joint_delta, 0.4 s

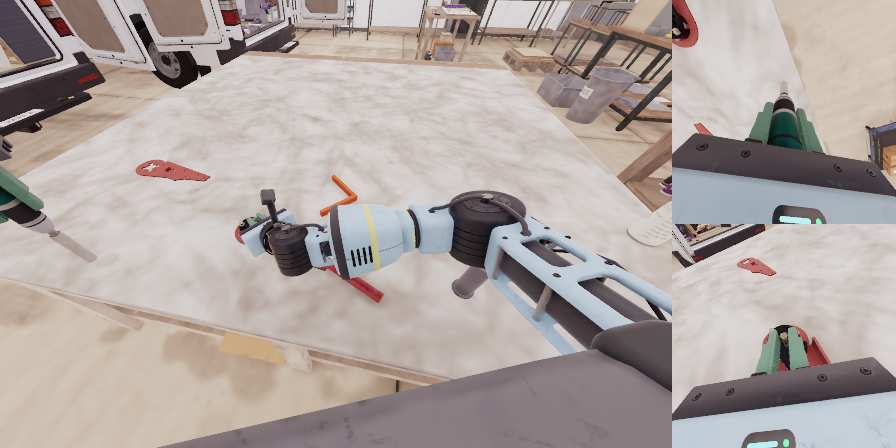R joints 104 9 -98 92 5 -55 -96, 608 117 78, 79 46 -40, 51 -86 2, 13. L joints 135 61 -88 84 96 -105 57, 537 431 247, -1 0 -100, -53 85 0, 30. Torso joints 354. Base. Head -10 49. Camera 209 -13 491, 64 -11 -76, -17 -98 0

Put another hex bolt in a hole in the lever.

R503476503442511534492487 L501500500500500499500470
